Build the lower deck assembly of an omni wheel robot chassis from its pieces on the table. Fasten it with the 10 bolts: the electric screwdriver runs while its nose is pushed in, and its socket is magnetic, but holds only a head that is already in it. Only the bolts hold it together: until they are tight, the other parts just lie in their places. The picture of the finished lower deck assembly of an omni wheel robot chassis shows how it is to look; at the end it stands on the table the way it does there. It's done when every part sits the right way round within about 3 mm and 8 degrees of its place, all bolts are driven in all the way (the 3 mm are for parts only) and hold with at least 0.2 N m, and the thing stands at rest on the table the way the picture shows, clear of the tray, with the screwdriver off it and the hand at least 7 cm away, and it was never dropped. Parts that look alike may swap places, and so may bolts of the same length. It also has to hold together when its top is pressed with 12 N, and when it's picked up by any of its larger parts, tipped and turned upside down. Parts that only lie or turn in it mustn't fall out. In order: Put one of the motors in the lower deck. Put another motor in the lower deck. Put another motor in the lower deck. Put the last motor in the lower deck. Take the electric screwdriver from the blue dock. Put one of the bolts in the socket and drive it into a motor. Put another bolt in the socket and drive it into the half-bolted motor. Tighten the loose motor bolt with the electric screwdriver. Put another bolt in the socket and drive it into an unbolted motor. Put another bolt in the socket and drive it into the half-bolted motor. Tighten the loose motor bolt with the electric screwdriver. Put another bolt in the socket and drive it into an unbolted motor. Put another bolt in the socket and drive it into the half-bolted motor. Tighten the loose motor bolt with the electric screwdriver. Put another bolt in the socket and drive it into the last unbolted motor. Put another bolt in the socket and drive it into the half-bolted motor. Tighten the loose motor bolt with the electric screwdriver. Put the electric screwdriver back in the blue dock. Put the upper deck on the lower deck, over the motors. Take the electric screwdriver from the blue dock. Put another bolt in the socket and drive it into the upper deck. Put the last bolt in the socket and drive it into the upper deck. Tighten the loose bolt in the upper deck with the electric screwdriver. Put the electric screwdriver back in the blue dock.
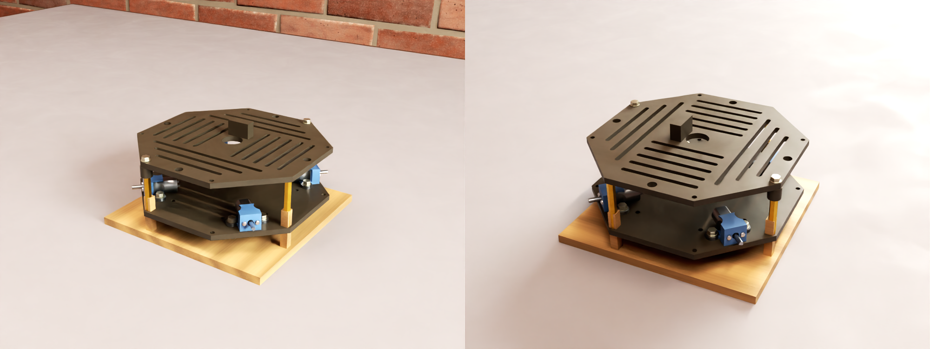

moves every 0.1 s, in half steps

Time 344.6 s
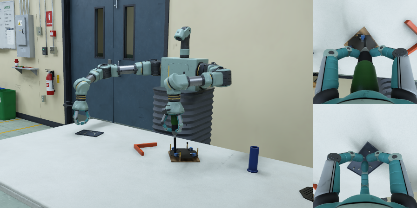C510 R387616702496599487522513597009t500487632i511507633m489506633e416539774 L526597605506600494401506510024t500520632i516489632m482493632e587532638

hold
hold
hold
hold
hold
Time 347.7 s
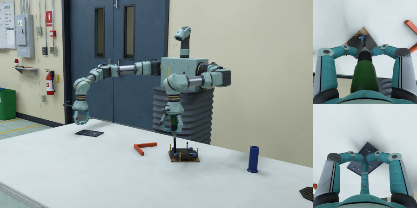C510 R387616702496599487522513597009t500487632i511507633m489506633e416539773 L526597605506600494401506510037t500526633i523486633m477487632e587532638

Li491505500m509505500
Lt500495500i496503500m504502500
Lt500499500m504503500
Lt500497497i494504495m506504495
Lt500490493i484509488m516509488
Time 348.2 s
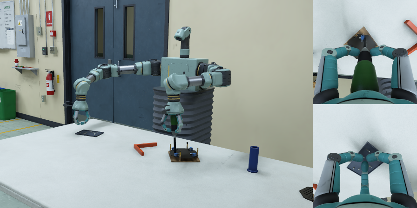C510 R387616702496599487522513597009t500487632i511507633m489506633e416539773 L526597605506600494401507510027t500522633i519489633m482490633e587532638

L504502501t500483488i476514480m523513480
Lt500483488i476514479m523513479
Lt500484489i477513480m523513480
hold
hold
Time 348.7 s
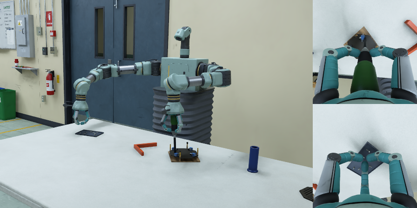C510 R387616702496599487522513597009t500487632i511507633m489506633e416539773 L526597605506600495401507510024t500520631i517490632m483491632e587532638

hold
hold
L504506501
L504510501
L504514501m522512481
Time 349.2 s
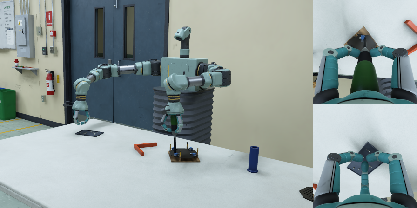C510 R387616702496599487522513597009t500487632i511507633m489506633e416539773 L526597605506600495401507510024t500520631i517490632m483491632e587532638

L504518501i478514481
L504520501
L504520501
Lt500485490
L504518501500500500500
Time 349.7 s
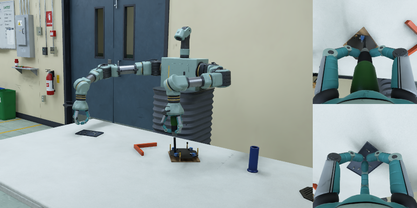C510 R387616702496599487522513597009t500487632i511507633m489506633e416539773 L526598605506600494401506510024t500520631i517490632m483490631e587533638

hold
hold
L504518499
hold
L506518499
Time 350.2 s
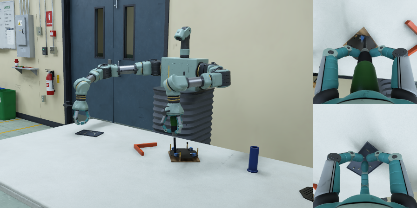C510 R387616702496599487522513597009t500487632i511507633m489506633e416539773 L526598605506600494401507510024t500520631i517490632m483490631e586533638

hold
L506518499
L506520499
hold
Li477514481m522513481
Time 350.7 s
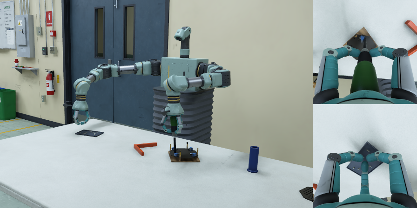C510 R387616702496599487522513597009t500487632i511507633m489506633e416539773 L526598605506600494401507510024t500520631i517490632m483490631e586533639

hold
hold
hold
hold
L506520503
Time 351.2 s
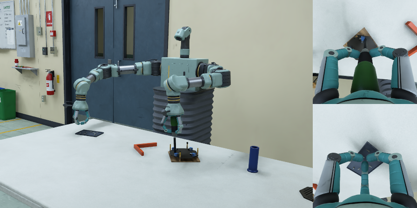C510 R387616702496599487522513597009t500487632i511507633m489506633e416539773 L526598605506600494401506509024t500520631i514488631m480493631e587533639

hold
hold
L506520503
hold
hold
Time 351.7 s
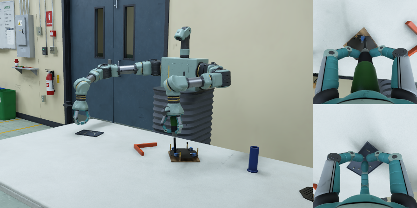C510 R387616702496599487522513597009t500487632i511507633m489506633e416539773 L526598605506600493401507510024t500520631i515489631m481492631e587533638

hold
hold
hold
hold
hold
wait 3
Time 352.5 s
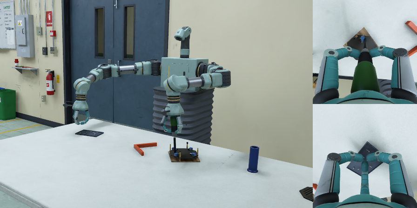C510 R387616702496599487522513597009t500487632i511507633m489506633e416539773 L526598605506600493401507510024t500520631i515489631m481492631e587533638

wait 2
L506516501
L506514501
L506508503
L506502503
L506500503i479514481
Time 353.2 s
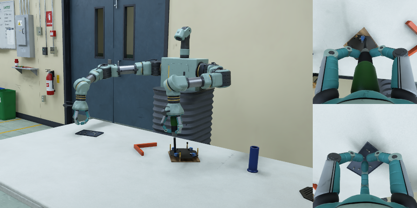C510 R387617702496599487522513597009t500487632i511507633m489506633e416539773 L526598605506600494401507510024t500520631i515489631m481492632e587533638

L506498503
L506500503
hold
L506502503
hold
